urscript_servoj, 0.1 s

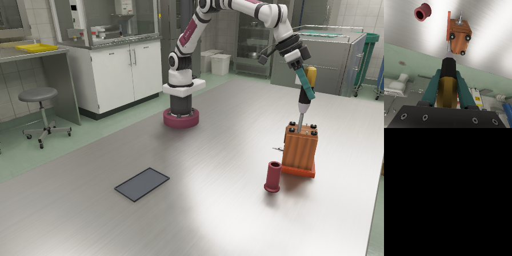R joints 17 35 68 5 61 -59, 574 -107 279, 50 14 -85, -27 96 0, 33. Camera 745 -935 530, -53 73 -43, 81 59 0
servoj([0.3020, 0.6041, 1.1940, 0.0856, 1.0610, -1.0266])
rq_move(148)

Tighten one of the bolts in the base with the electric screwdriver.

servoj([0.3001, 0.6115, 1.2129, 0.1002, 1.0314, -1.0269])
rq_move(253)
